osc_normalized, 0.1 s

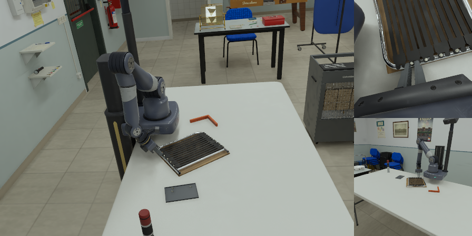R 87 -210 33, 43 30 -85, 57 -82 0, 10. Base. Camera 399 -1564 986, -13 87 -48, 99 9 -10

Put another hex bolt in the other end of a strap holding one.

[0.000, 0.000, 0.006, 0.000, 0.000, 0.000, 0.62, 0.000, 0.000, 0.000]
